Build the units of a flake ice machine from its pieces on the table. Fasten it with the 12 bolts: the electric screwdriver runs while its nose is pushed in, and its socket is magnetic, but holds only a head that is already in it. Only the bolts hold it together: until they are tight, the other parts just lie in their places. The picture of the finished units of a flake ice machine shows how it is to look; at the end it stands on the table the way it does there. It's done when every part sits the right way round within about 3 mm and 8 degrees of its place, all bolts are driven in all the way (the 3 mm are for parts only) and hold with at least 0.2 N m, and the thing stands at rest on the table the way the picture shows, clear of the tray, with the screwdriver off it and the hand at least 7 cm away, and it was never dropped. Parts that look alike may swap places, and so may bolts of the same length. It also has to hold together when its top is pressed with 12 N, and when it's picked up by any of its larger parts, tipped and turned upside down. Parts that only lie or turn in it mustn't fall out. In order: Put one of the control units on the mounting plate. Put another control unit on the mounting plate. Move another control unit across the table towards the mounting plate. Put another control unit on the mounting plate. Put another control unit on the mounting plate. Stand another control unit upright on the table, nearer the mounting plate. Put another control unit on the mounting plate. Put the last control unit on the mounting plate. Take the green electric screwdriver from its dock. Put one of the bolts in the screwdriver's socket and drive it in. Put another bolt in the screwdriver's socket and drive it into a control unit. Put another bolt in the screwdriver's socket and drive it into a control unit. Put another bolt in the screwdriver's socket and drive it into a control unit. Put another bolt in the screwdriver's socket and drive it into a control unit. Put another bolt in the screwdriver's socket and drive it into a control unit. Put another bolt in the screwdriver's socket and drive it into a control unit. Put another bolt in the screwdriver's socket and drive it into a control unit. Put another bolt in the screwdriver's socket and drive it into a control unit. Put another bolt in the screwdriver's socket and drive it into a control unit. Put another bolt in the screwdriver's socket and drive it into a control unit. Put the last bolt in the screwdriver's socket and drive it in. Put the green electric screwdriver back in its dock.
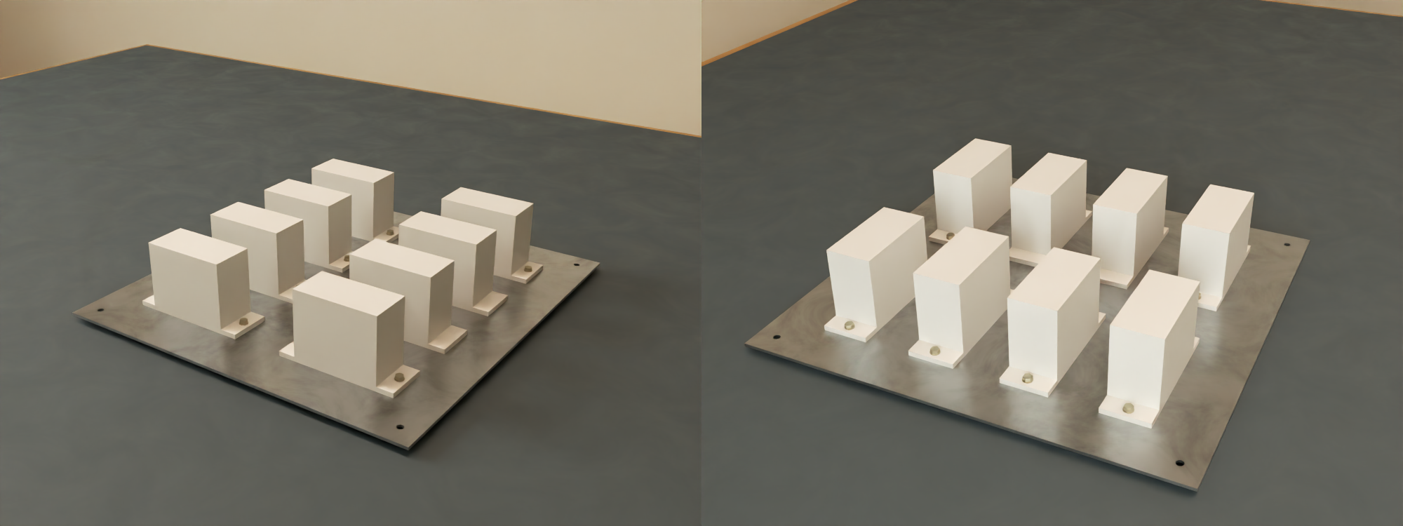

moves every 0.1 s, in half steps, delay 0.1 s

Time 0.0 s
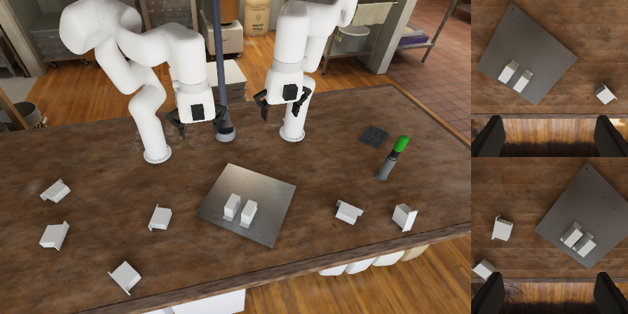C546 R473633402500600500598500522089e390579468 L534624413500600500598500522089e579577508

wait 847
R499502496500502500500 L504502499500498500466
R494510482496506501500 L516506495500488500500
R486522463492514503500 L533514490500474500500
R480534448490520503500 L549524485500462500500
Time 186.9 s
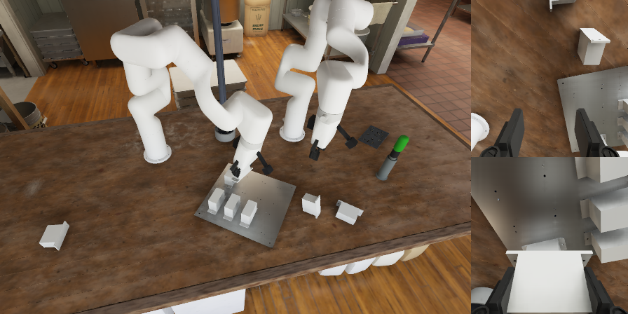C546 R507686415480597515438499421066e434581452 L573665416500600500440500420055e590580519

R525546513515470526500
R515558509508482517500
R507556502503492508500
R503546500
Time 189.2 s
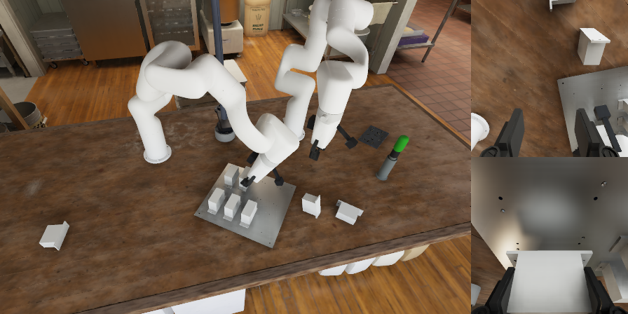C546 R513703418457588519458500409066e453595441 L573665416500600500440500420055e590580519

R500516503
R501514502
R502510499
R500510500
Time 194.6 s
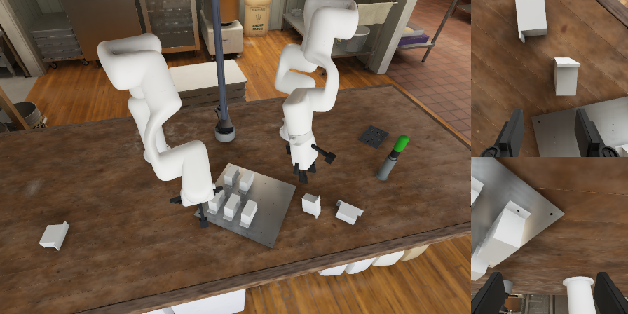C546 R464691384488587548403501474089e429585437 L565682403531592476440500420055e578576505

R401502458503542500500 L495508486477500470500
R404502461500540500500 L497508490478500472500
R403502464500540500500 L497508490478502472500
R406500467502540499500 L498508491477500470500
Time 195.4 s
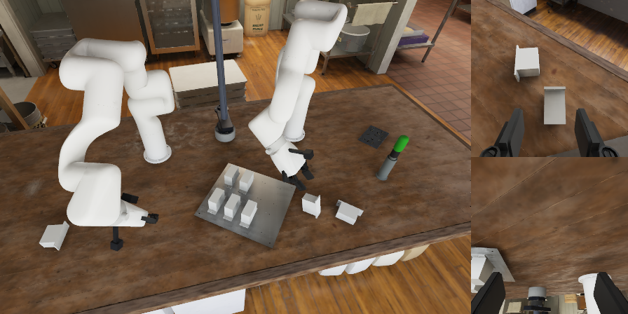C546 R422691367519586548407501536089e417586430 L563686398564559451440500420055e566577492

R397500478502540499500 L494510495484502479500
R399502484503538500500e477514477 L499514496489500486500
R400502482500538500500 L499524498494500489500
R396504487502540499500 L499520498
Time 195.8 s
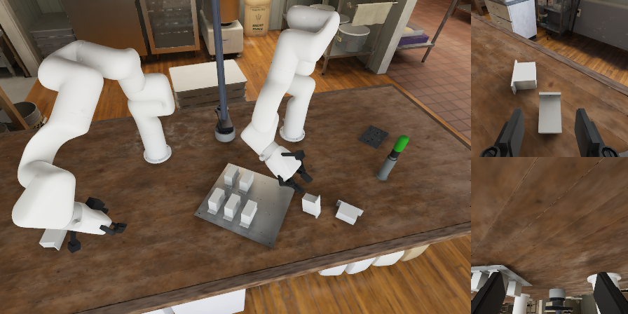C546 R400691362533585541421501562089e411588425 L562688397572542445439499421055e559580484

R399502490502540499500
R401502493502540499500
R394504496500540500500
R395504498500540500500
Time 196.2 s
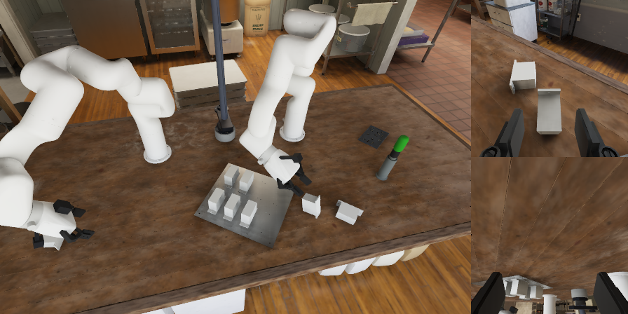C546 R378692360544584530443500583089e404593420 L562691396573540444439500421055e556581481

R398502498502540499500
R394500501500540500500
R402498505499538498500
R417502504499532498500
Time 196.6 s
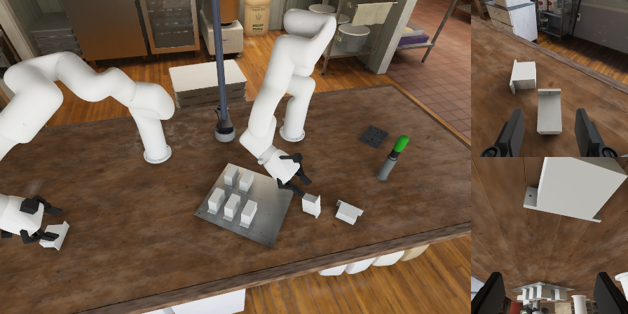C546 R354692359551584516471500596089e393598416 L562691396573540444439500421055e556581481

R427506504500528500500
R449514499500520500500
R470522500500512500500
R490518497
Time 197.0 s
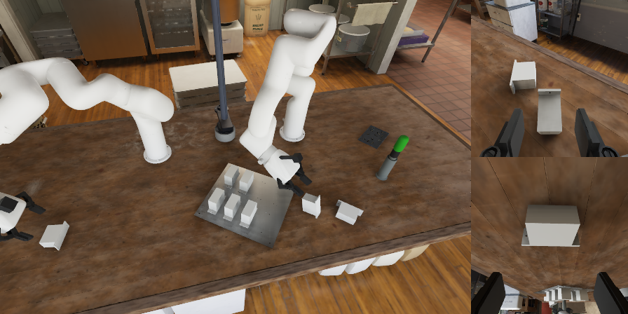C546 R339694360554584505491500600089e385603415 L562691396573540444439500421055e556581481

hold
R498500501
hold
hold
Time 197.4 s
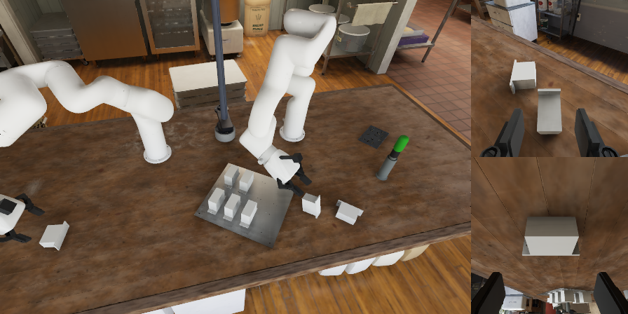C546 R337696360554584504493500600089e384605414 L562691396573540444439500421055e556581481

hold
hold
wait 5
L505510496
L511524491
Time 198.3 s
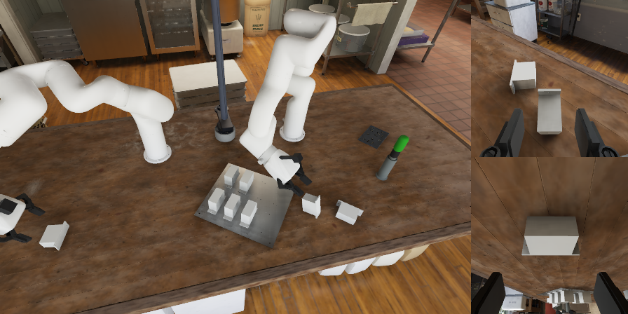C546 R337696360554584504493500600089e384604414 L562691396573540444439500421055e556581481

L520536487
L521544481
L522546483
L521540484
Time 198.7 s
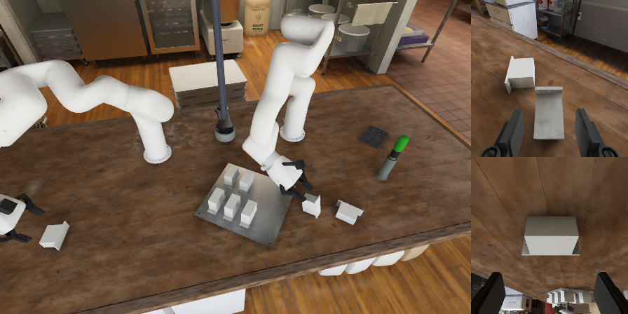C546 R337696360554584504493500600089e384604414 L566698394573540445439500420055e553584475

L515530486
L511524491
L505514494
hold
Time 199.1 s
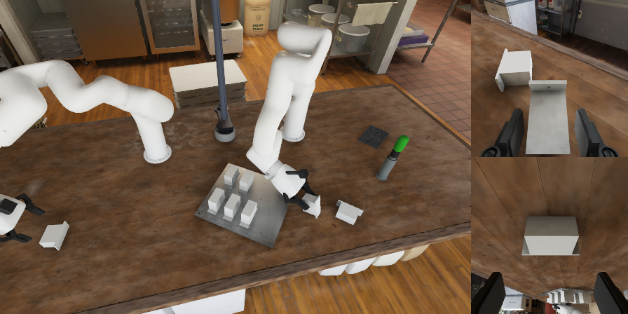C546 R337696360554584504493500600089e384604414 L569705391573540444439500421055e551588468

hold
L500500500500500500460
L500500500500500500460
L500500500500500500460
L500500500500500500460
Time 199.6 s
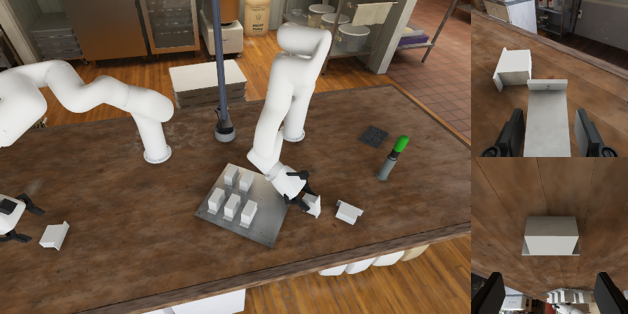C546 R337696360554584504493500600089e384604414 L570706390573540444439500420052e551588468

L500500500500500500460
L500500500500500500466
hold
hold
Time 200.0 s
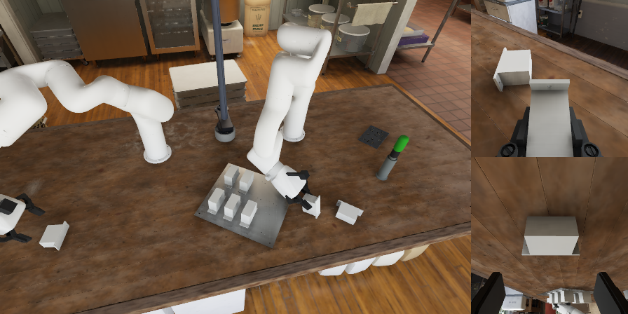C546 R337696360554584504493500600089e384604414 L570706390573540445440500420033e551588468

hold
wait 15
L500498500
L500482500
L502460499
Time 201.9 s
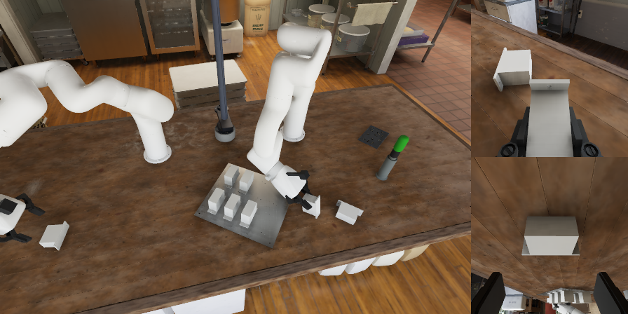C546 R337696360554584504493500600089e384604414 L570706391573540445439500420033e551588468

L505442496511498494500
L513438497527492486500
L516456498539490482500
L514478499548490480500
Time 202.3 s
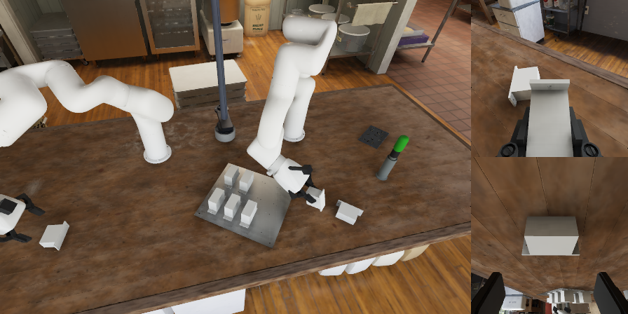C546 R337696360554584504493500600089e384604414 L572694390577542452442515420033e556583474

L511492504553490484500
L505496506554490491500
L499498508553492497500
L497502512553496500500
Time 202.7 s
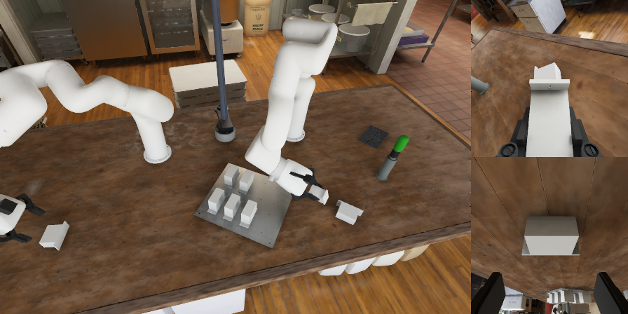C546 R337696360554584504493500600089e384604414 L573692391584549476450550429033e556584472

L493500511546498504500
L490502510541498507500
L490502510536498507500
L490502510536500507500
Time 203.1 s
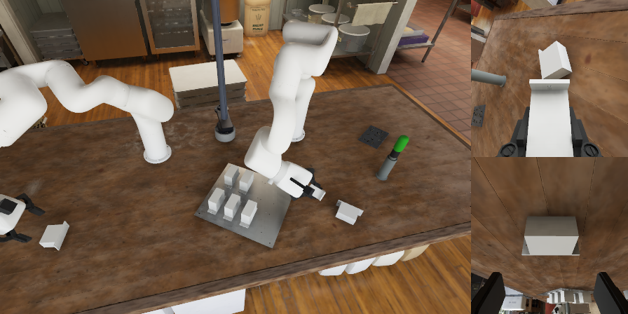C546 R337696360554584504493500600089e384604414 L572692394582557495449570450033e555586469

L488500507532500508500
L486502508529502511500
L487504510527502512500
L486502508525502513500
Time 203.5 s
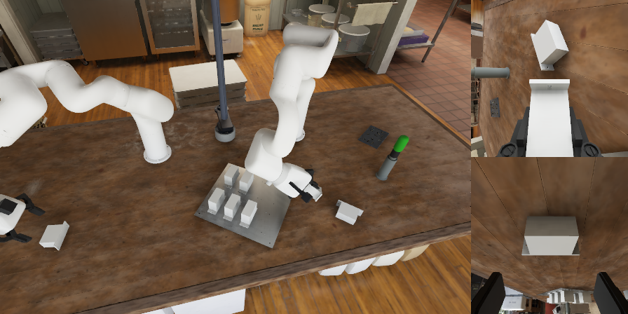C546 R337696360554584504493500600089e384604414 L569693396578562508443576467033e556587467

L486502508525502513500
L483500508525504513500
L481500508527504515500
L482502509525504516500
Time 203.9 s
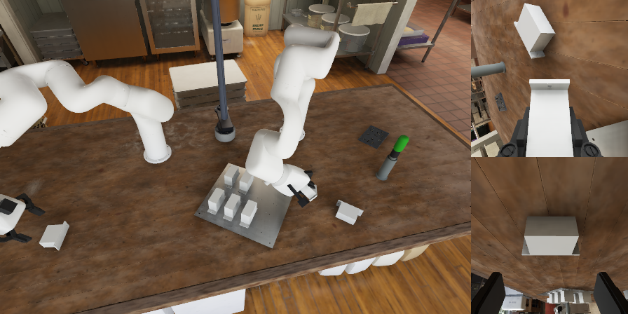C546 R337696360554584504493500600089e384604414 L565693398571567519435574484033e556588465

L479500509526506520500
L473500508527508522500
L475498507530508522500
L471498508532508525500
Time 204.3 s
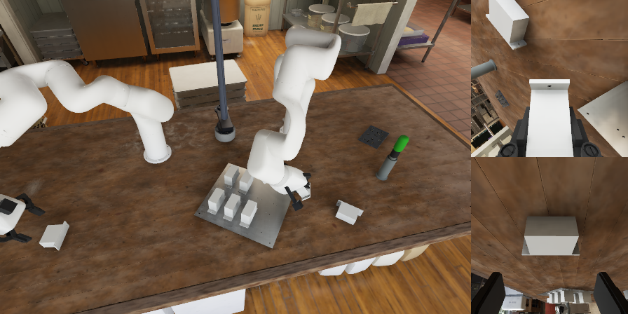C546 R337696360554584504493500600089e384604414 L560693400562573530424564502033e557589463

L465496507530510530500
L462494507531512534500
L458492507532516538500
L454488506531516540500
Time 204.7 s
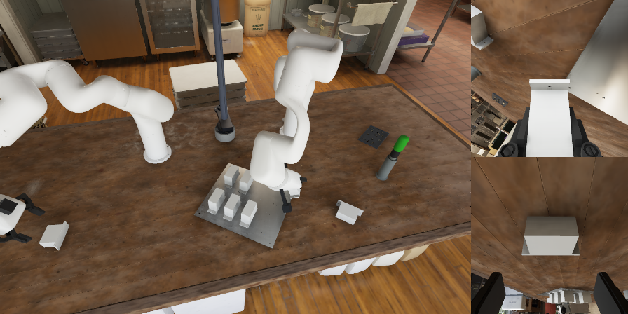C546 R337696360554584504493500600089e384604414 L553693401548577543412542523033e559591460

L452490504527516542500
L457498503526516543500
L467520503521512534500e500518477
L478544502513508520500
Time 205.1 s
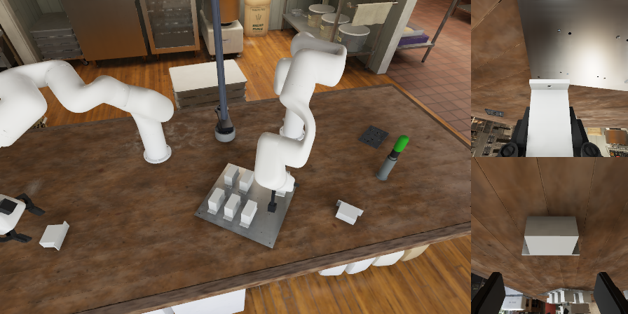C546 R337696360554584504493500600089e384604414 L543692402529579553408507539033e561593456

L491552502507504509500
L499542498
L499524498
hold
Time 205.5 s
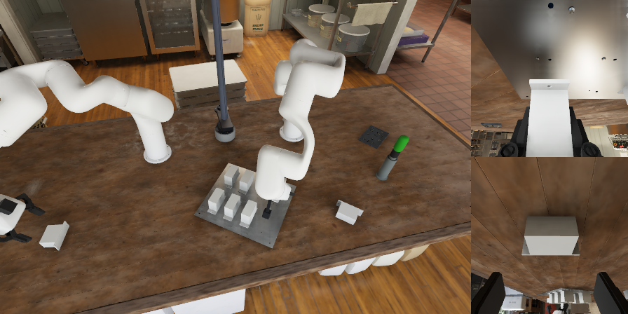C546 R337696360554584504493500600089e384604414 L541701402525579557409499542033e560598451

hold
hold
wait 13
L499500498
R503512500 L500508500
